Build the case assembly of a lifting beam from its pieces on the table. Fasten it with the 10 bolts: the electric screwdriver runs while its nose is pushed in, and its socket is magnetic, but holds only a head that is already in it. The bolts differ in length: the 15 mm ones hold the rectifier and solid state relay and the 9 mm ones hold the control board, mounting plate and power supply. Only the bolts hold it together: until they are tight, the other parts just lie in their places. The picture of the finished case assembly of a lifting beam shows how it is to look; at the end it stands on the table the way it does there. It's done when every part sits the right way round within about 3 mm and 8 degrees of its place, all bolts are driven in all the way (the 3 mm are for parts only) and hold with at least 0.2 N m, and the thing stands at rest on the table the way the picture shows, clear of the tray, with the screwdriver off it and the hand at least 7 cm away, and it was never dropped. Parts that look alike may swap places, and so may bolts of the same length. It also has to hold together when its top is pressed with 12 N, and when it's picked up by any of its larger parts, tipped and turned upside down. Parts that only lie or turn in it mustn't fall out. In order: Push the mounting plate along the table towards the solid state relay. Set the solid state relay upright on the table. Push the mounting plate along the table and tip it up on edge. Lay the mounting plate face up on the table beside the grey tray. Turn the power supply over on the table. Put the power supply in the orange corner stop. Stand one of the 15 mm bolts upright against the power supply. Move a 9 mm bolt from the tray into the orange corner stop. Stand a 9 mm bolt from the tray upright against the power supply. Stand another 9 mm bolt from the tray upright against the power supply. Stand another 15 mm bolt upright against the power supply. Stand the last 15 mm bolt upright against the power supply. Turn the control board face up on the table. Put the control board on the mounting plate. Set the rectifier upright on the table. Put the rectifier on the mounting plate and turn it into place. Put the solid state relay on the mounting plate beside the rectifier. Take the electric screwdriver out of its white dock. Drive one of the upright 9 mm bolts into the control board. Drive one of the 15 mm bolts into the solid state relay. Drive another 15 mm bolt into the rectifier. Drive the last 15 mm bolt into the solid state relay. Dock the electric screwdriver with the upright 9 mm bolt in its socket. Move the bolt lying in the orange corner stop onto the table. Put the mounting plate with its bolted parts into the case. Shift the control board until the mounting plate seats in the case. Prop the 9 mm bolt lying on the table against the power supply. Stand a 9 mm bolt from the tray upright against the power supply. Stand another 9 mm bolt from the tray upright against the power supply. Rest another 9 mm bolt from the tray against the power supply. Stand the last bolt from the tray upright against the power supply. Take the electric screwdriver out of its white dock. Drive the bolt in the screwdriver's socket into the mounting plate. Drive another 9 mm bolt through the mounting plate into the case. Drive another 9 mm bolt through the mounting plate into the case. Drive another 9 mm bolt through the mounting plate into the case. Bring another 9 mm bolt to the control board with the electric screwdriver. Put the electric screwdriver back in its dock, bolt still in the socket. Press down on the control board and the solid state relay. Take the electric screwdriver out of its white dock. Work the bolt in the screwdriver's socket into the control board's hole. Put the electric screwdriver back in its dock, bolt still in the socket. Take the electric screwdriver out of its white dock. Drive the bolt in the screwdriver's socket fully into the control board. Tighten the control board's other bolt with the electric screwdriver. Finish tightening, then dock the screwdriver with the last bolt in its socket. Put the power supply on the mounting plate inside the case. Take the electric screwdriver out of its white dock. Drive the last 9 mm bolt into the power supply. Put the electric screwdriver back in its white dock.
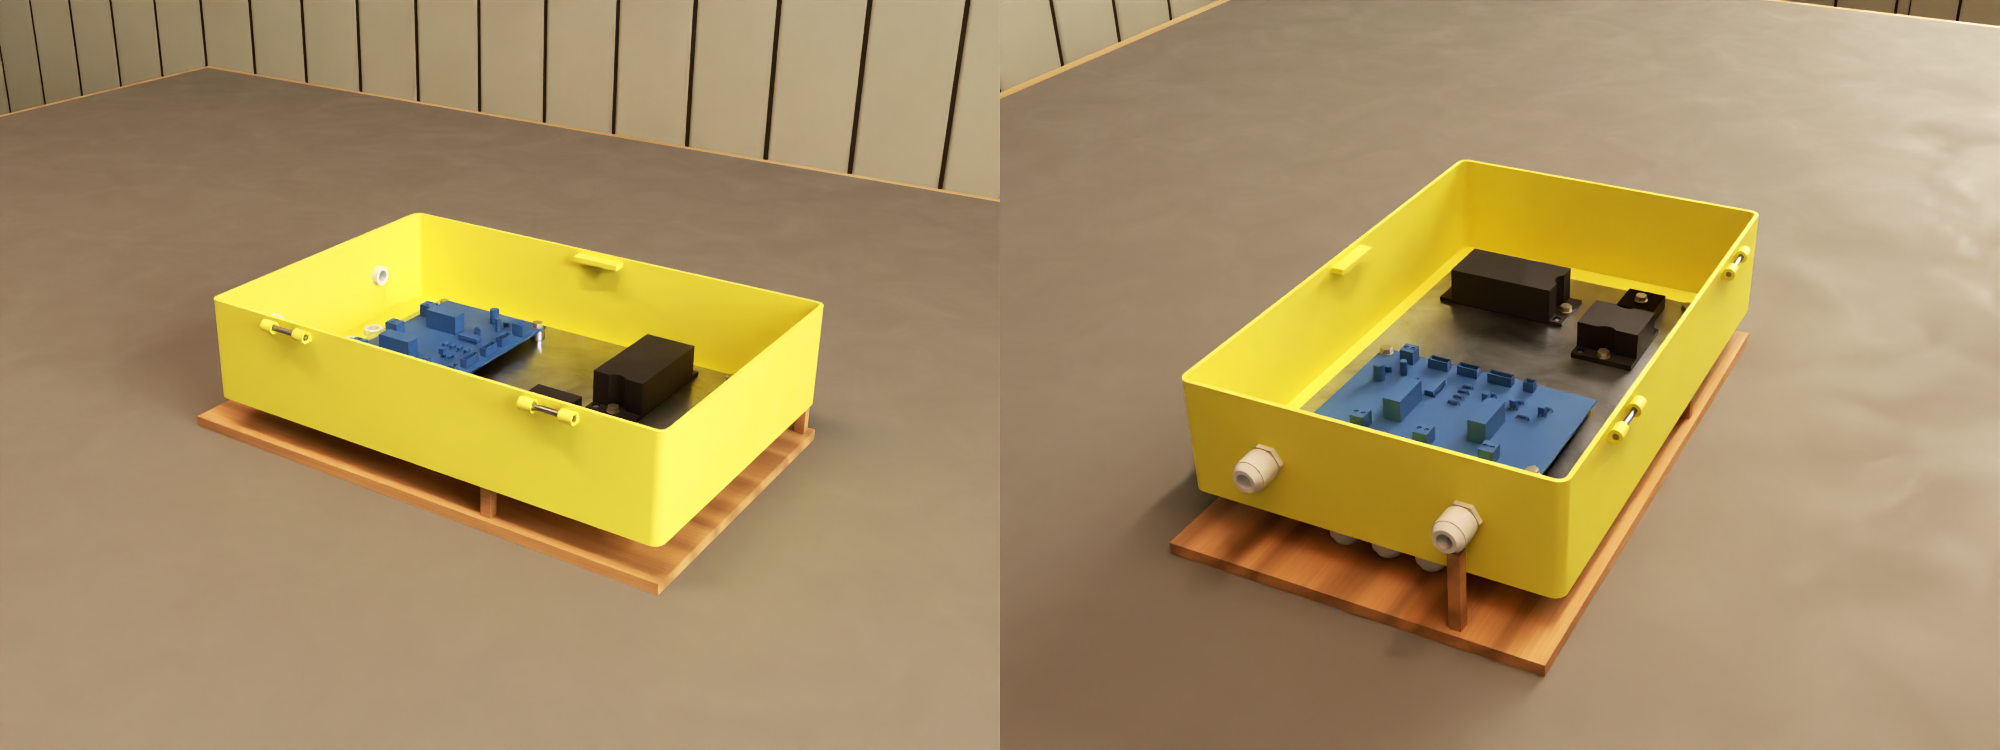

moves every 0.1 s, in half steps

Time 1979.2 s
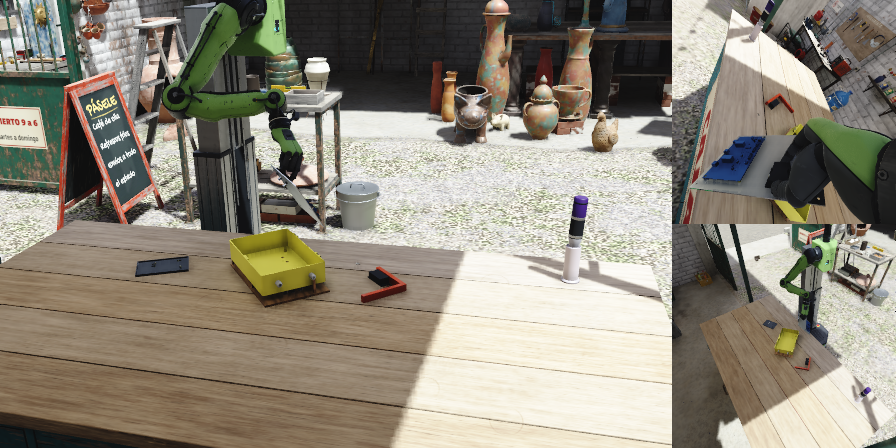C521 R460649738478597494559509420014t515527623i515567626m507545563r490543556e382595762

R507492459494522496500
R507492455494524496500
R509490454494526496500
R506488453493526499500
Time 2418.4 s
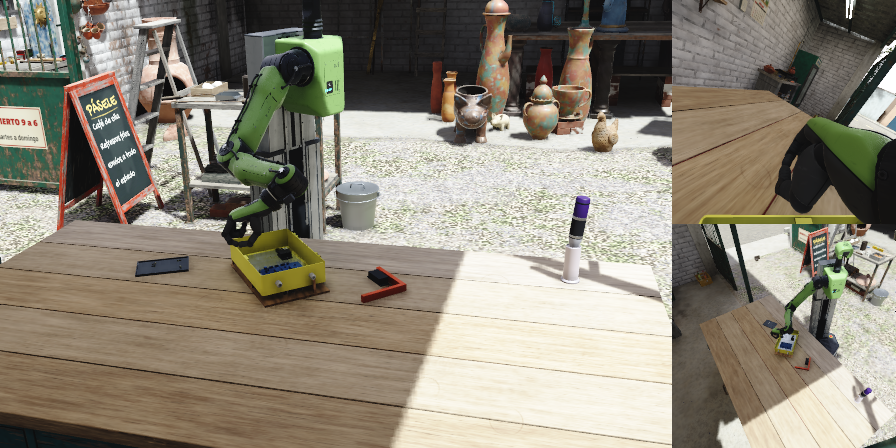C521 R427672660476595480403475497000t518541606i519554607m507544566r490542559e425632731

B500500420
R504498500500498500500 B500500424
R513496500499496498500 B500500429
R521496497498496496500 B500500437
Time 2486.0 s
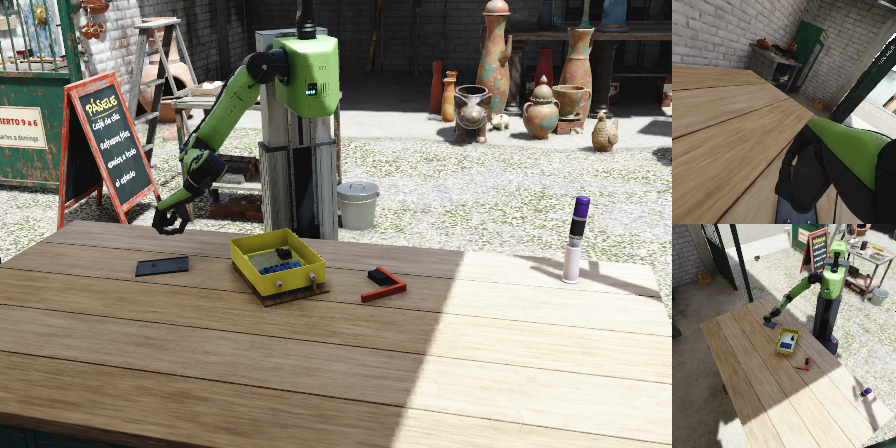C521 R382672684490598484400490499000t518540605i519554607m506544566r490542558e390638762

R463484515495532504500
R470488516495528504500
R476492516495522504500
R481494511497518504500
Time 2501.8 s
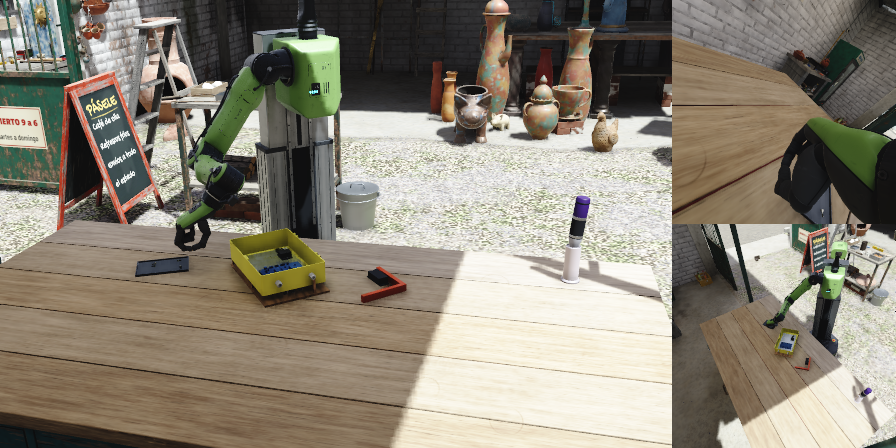C521 R398684681493600496407492465000t519541606i520553607m506544566r490542558e396641760

R522568509508472494500
R518566509506480495500
R512560506504486494500
R508550503502492495500
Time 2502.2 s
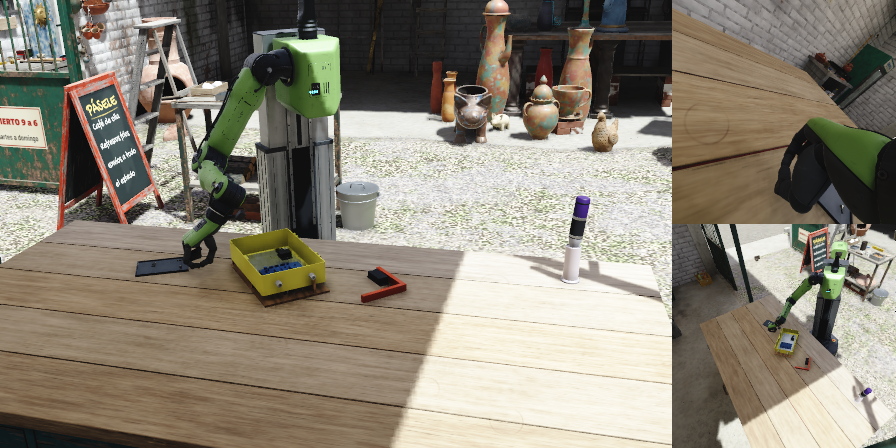C521 R401698682497600499412497452000t519541606i520553607m506544566r490542558e398645765

R503538501500496496500
R503528501501498497500
R501522502501498497500
R502514499
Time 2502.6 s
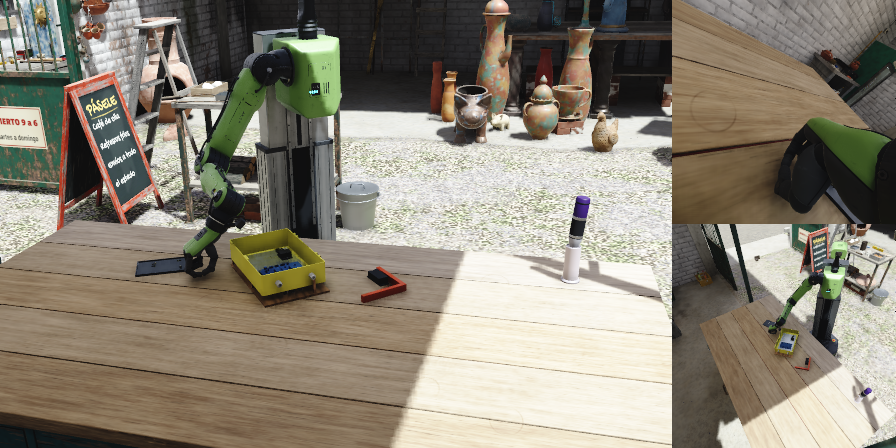C521 R402703683500600500413500451000t519541606i520553607m506544566r490542558e400647766

R500508500
hold
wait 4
R502500499500500500500
R502504499
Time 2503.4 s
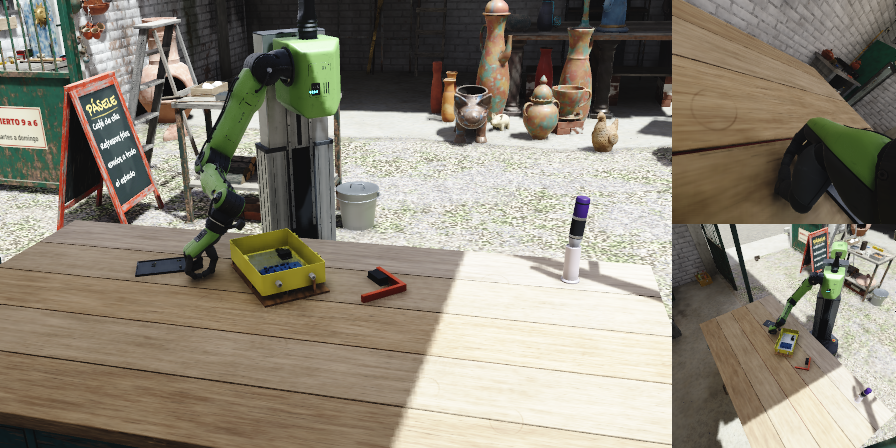C521 R402704682500600500413500451000t519541606i520553607m506544566r490542558e400647766

R503506501
R501506502500500500500
hold
R500502500500500500500
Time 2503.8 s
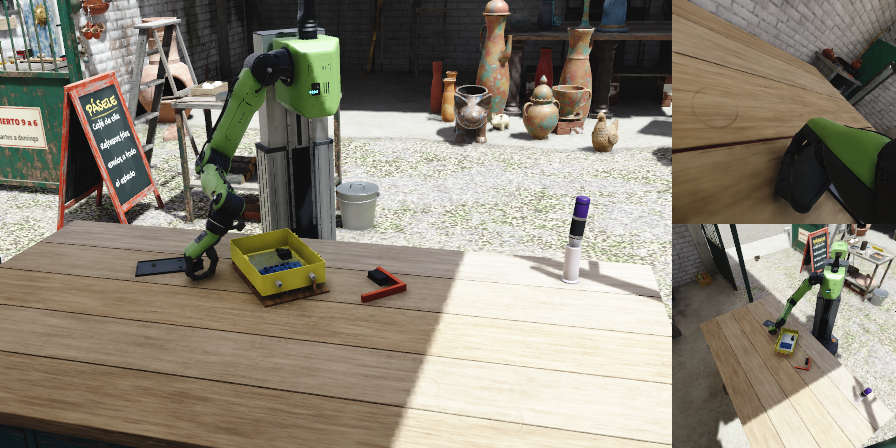C521 R402705683500600500413500451000t519541606i520553607m506544566r490542558e401647766

hold
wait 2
Rt500501499i500499499
Rt500501500i500499500
Rt500499500i500501500
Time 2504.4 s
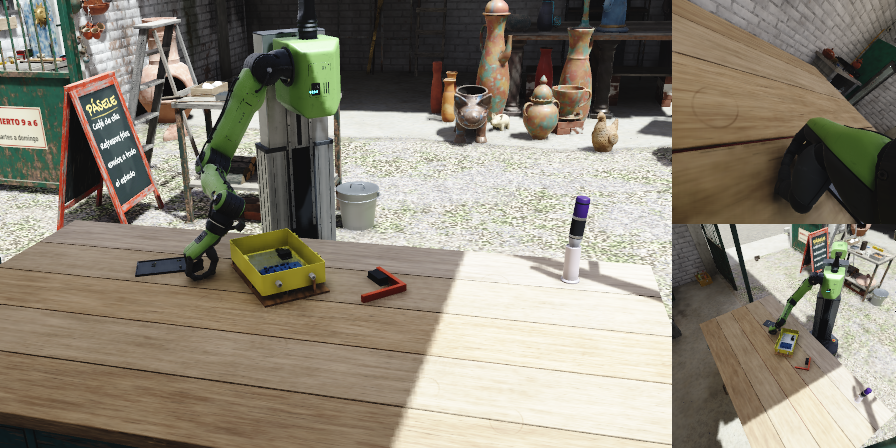C521 R402705683501600500413500451000t518541606i520553608m506544566r490542558e401647766

Rt500498500i500502500
hold
Rm500499503r500499503
Rt499499500i499501500m500499505r500499505
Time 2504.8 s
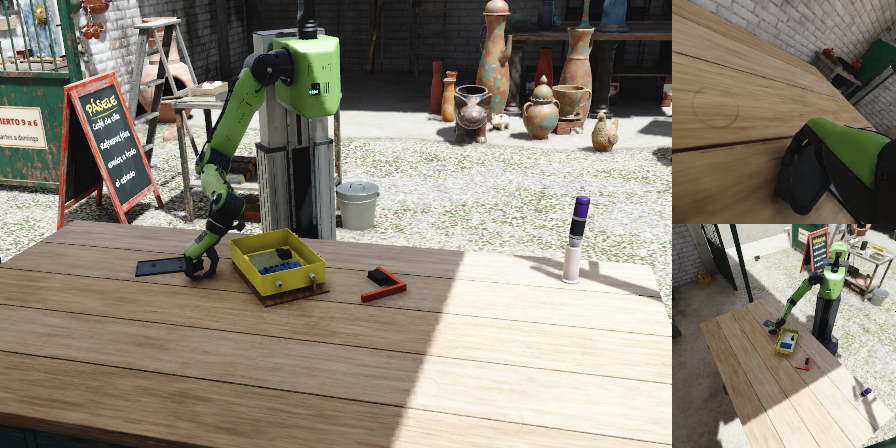C521 R402705683501600500413500451000t518539606i520555607m506544567r490542559e401647766

Rm500500506r500499505
Rt499498500i499503500m500500505r500499504
Rm500500502
Rm500500502r500499502
hold
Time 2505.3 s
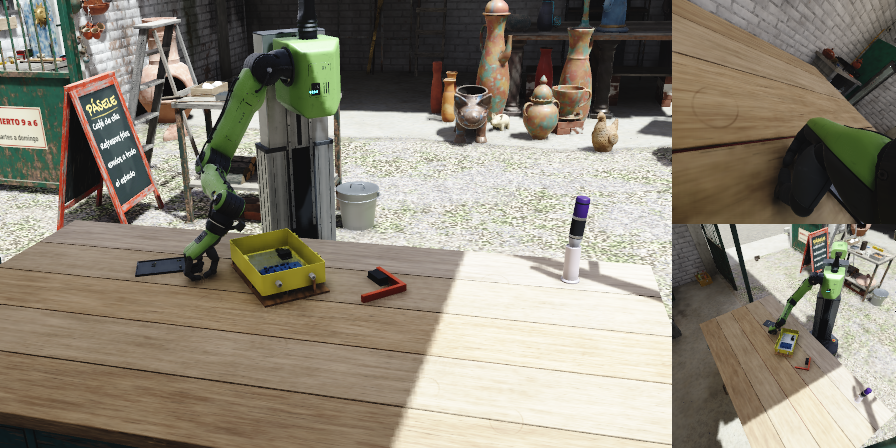C521 R402705683501600500413500451000t517537606i518558608m507543574r490540566e401647766

Rt500499501
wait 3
R500498500t500498499i500502500
R502494499
R502488504t500498500
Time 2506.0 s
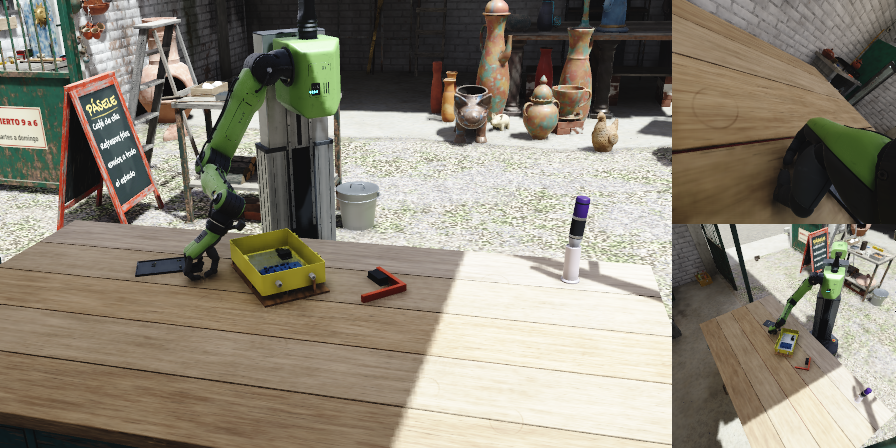C521 R402705682500600500413500451002t517534606i518560608m507543574r490540566e401647766

R498482514499500503500
R495482522500502504500
R497488517
hold
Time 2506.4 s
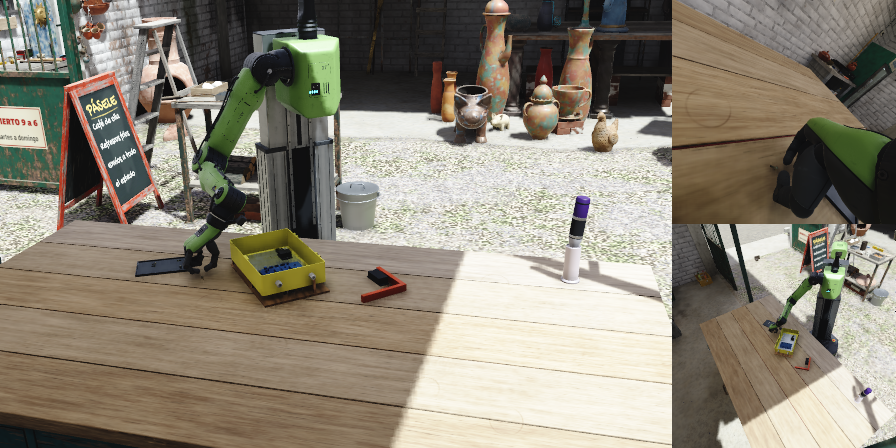C521 R401702686498600500413498451003t517534606i518560608m507543574r490540566e398646768

hold
hold
hold
hold
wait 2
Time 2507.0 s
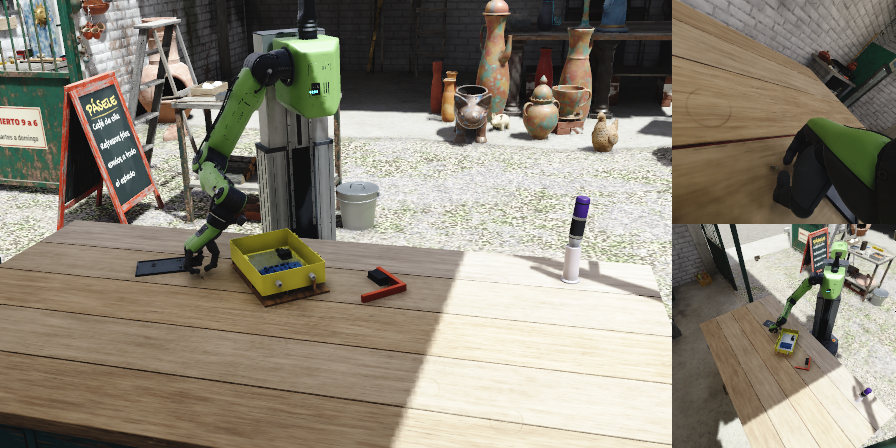C521 R402702686498600500413498451003t517534606i518560608m507543574r490540566e398646768

hold
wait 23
R500496500
R500492500498500501500
R500486500
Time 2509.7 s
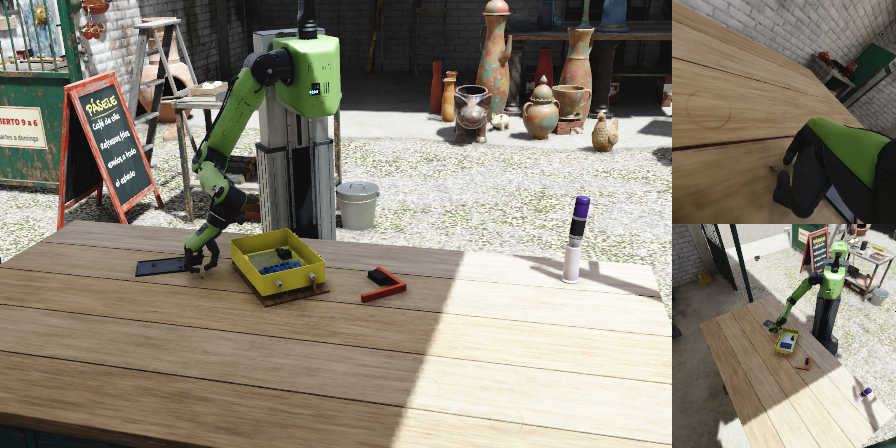C521 R402701686498600499413498451003t517534606i518560608m507543574r490540566e398646768

R501482502499500503500
hold
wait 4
Ri500500501
Rt501495506i499507508m499500506
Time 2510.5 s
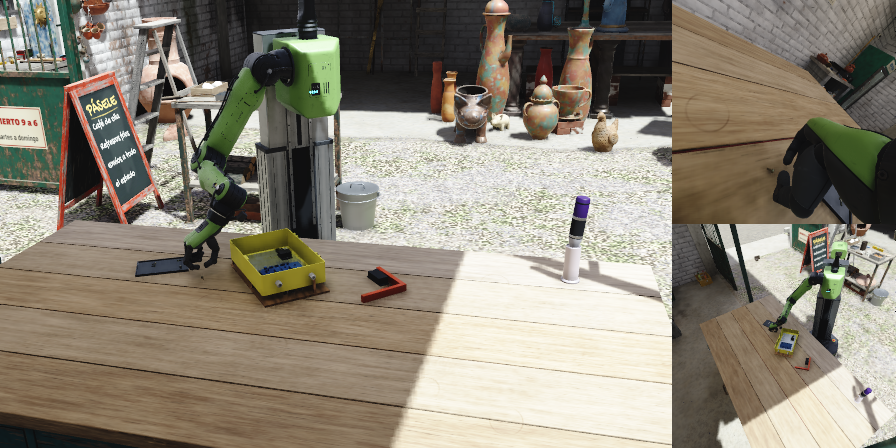C521 R402699686497600499413497451003t517534606i518560608m507543574r490540566e397646768

Rt500482516i497522517m499504524
Rt501466517i503536515m498528544
Rt498463510i506536507m499552542
Rt499473502m500554525
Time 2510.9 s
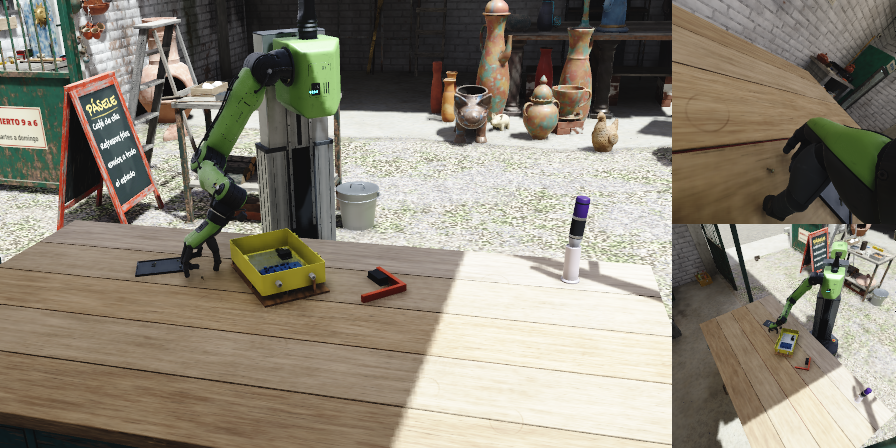C521 R402699686497600499413497451066t518502625i520597626m503569619r490540566e397646768

Rt498487498i504509499m503536506
Rt499495499m502517500
hold
Rt499499500
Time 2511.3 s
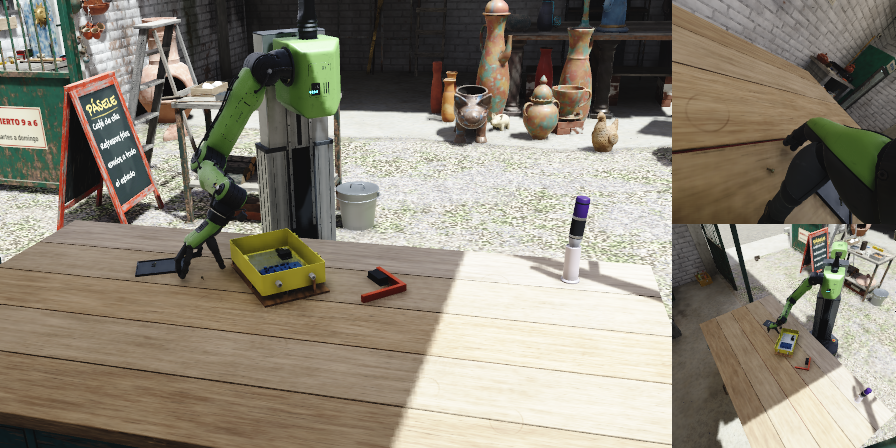C521 R402699686497600499413497451096t516488623i524604625m506606626r490540566e397646768

hold
hold
hold
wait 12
R500496500
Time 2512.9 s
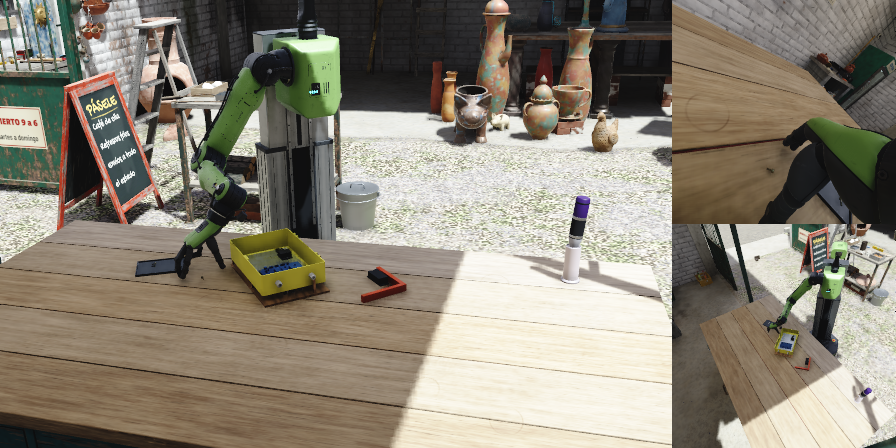C521 R402699686497600499413497451096t515488623i524604625m506606626r490540566e397646768

R502486499
R504476494498500501500
R514470478495498498500
R523466460491498495500
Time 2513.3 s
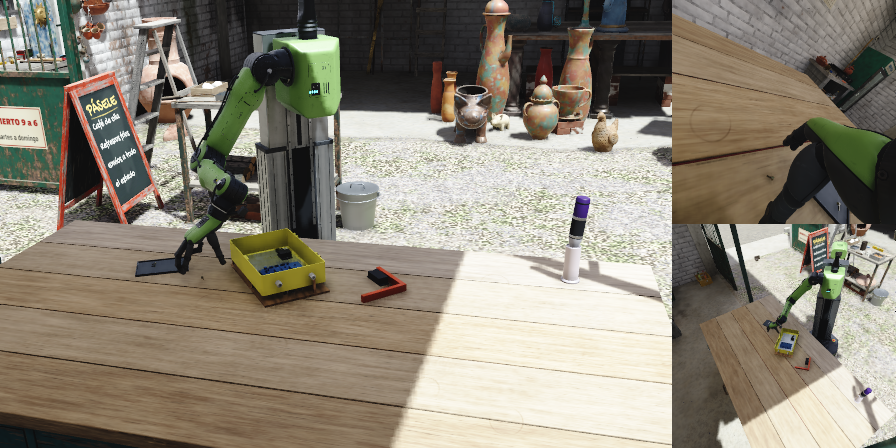C521 R403694683497600496413496451096t515488623i524604625m506606626r490540566e397645767

R532458447488496493500
R539446437484496490500t500507501i500494500m500494499
R543438431481496489500t500514501i500488500m500488499
R542432429481496489500t500514501i500488500m500489500
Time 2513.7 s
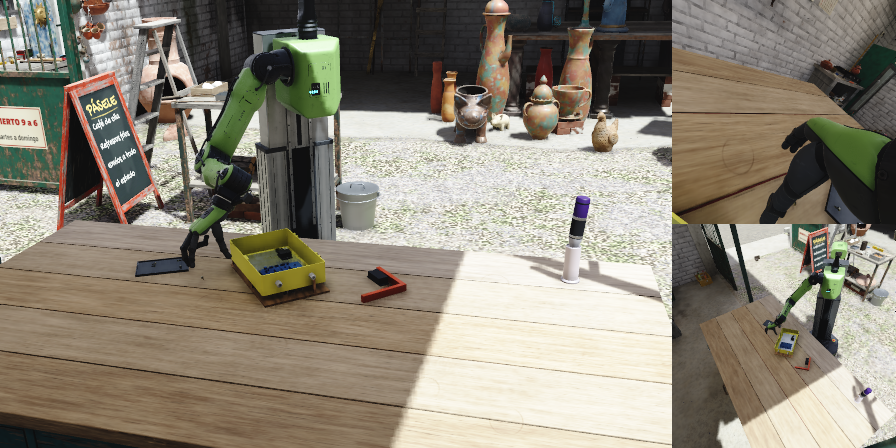C521 R412682669505599485414496449085t515496624i524594625m506598625r490540566e402644759

R544428433481494489500t500510501i500496500m500489501
R544424435480494490500i500497500m500495500
R543422437480494490500t500498499i500498500m500499500
R541420441480494490500t500507500i500491500m500493499r500500499
